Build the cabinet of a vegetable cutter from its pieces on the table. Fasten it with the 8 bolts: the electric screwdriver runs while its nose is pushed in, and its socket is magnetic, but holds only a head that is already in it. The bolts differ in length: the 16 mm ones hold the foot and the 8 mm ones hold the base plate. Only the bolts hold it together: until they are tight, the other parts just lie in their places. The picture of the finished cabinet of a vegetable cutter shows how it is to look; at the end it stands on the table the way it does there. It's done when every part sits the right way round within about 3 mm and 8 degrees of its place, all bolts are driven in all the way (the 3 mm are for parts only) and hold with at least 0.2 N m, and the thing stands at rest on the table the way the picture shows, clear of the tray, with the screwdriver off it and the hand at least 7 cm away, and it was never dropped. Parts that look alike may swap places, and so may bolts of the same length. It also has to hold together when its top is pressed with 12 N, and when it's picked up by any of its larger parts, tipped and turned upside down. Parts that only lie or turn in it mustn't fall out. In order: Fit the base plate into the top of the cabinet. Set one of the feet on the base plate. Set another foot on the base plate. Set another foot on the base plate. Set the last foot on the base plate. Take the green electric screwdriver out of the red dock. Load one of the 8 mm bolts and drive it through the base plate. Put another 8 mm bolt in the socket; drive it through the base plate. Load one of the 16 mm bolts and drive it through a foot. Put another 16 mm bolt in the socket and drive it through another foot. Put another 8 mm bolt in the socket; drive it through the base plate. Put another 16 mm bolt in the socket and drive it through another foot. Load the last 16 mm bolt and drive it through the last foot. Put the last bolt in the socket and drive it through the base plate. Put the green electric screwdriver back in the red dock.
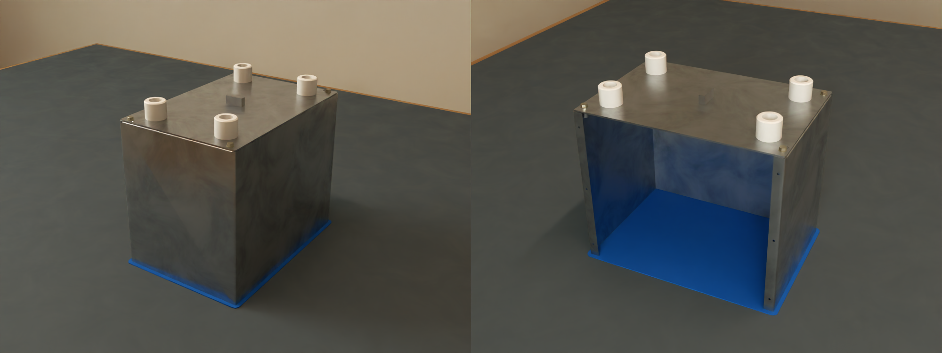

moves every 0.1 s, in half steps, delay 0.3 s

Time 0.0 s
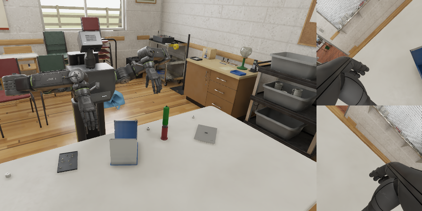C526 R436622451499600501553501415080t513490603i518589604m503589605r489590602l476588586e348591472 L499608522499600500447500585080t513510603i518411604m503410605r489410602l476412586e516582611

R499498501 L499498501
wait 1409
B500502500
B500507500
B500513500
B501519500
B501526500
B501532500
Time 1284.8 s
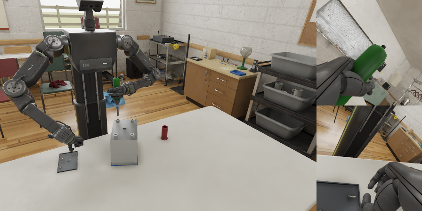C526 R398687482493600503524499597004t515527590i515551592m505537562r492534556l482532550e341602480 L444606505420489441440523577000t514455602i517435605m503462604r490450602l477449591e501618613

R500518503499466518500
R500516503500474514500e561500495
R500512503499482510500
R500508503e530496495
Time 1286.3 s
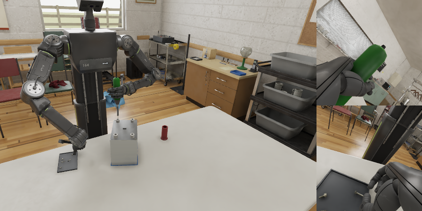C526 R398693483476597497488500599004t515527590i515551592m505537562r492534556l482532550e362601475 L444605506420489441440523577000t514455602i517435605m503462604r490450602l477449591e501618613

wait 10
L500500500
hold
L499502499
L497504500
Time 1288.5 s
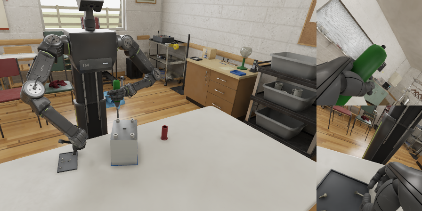C526 R397693483476597497488500599004t515527590i515551592m505537562r492534556l482532550e362601475 L444609505420489441440523577000t514455602i517435605m503462604r490450602l477449591e501618612

L499504501
L499504501
hold
hold
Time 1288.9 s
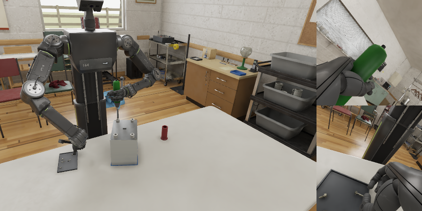C526 R397693483476597497488500599004t515527590i515551592m505537562r492534556l482532550e362601475 L444610505420490441440523577000t514455602i517435605m503462604r490450602l477449591e501618612

hold
hold
hold
hold
hold
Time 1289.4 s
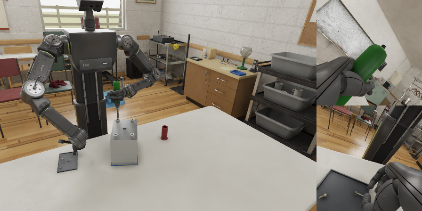C526 R397693483476597497488500599004t515527590i515551592m505537562r492534556l482532550e362601475 L444610505420490441440523577000t514455602i517435605m503462604r490450602l477449591e501618612

hold
hold
hold
hold
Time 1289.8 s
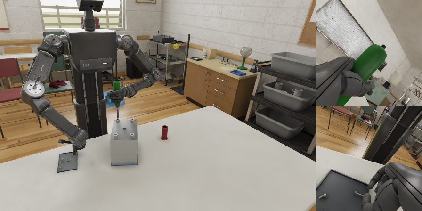C526 R397693483476597497488500599004t515527590i515551592m505537562r492534556l482532550e363601475 L444610505420490441440523577000t514455602i517435605m503462604r490450602l477449591e501618612

hold
hold
hold
hold
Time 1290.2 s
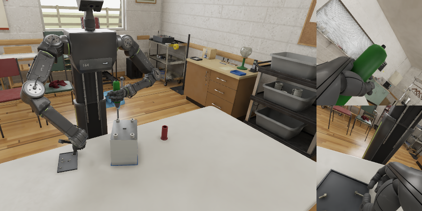C526 R397693483476597497488500599004t515527590i515551592m505537562r492534556l482532550e363601475 L444610505420490441440523577000t514455602i517435605m503462604r490450602l477449591e501618612

hold
hold
hold
hold
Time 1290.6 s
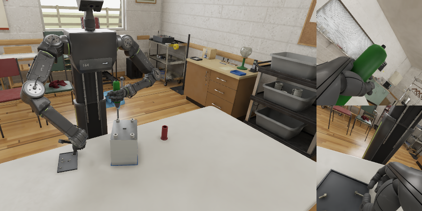C526 R397693483476597497488500599004t515527590i515551592m505537562r492534556l482533550e362601475 L444610505420490441440523577000t514455602i517435605m503462604r490450602l477449591e501618612

hold
hold
hold
hold
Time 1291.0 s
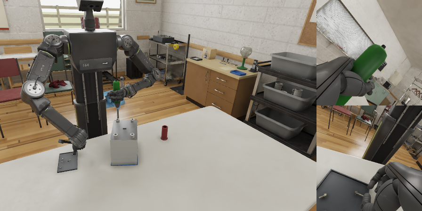C526 R397693483476597497488500599004t515527590i515551592m505537562r492534556l482532550e362601475 L444610505420490441440523577000t514455602i517435605m503462604r490450602l477449591e501618612

hold
hold
hold
L499498501
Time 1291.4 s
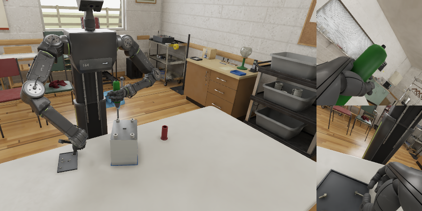C526 R397693483476597497488500599004t515527590i515551592m505537562r492534556l482532550e362601475 L444610505420490441440523577000t514455602i517435605m503462604r490450602l477449591e501618612

L500496500
L499494501
L499494501
L496496501
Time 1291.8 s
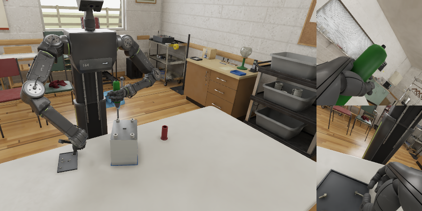C526 R397693483476597497488500599004t515527590i515551592m505537562r492534556l482532550e362601475 L444610505420491441440523577000t514455602i517435605m504462604r490450602l477449591e501618612

L494496500
Lm501512494
L497498500
L499500501
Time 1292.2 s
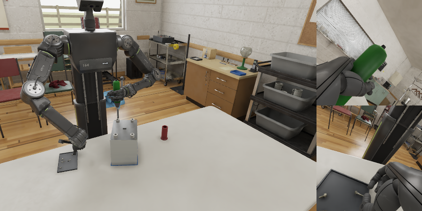C526 R398693483476597497488500599004t515527590i515551592m505537562r492534556l482533550e362601475 L444610505420490441440523577000t514455602i517435605m504462604r490450602l477449591e501618612

L500502503
L500504503
hold
L499504501500500500500
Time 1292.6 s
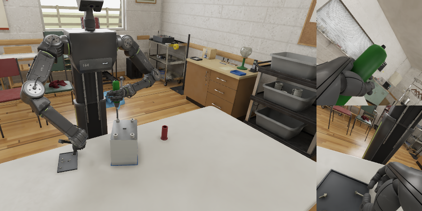C526 R397693483476597497488500599004t515527590i515551592m505537562r492534556l482532550e362601475 L443609504420490441440523577000t514455602i517435605m504461605r490450602l477449591e500619612

hold
hold
Lt499474485
hold
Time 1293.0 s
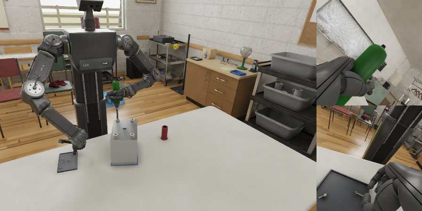C526 R397693483476597497488500599004t515527590i515551592m505537562r492534556l482532550e362601475 L443610504420490441440523577000t514455602i517435605m504461605r490450602l477449591e501618612

hold
hold
hold
hold
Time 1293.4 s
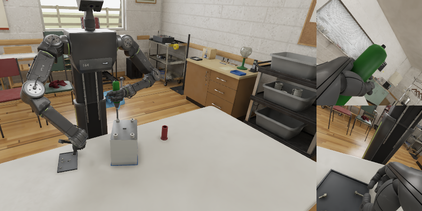C526 R397693483476597497488500599004t515527590i515551592m505537562r492534556l482532550e363601475 L443610504420490441440523577000t514455602i517435605m504461605r490450602l477449591e501619612

hold
hold
hold
hold
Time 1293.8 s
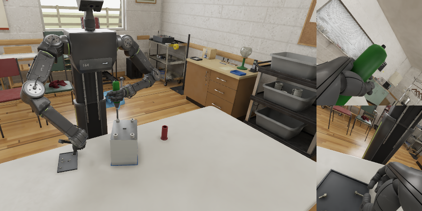C526 R397693483476597497488500599004t515527590i515551592m505537562r492534556l482532550e363601475 L443610504420490441440523577000t514455602i517435605m504461605r490450602l477449591e501619612

hold
hold
hold
hold
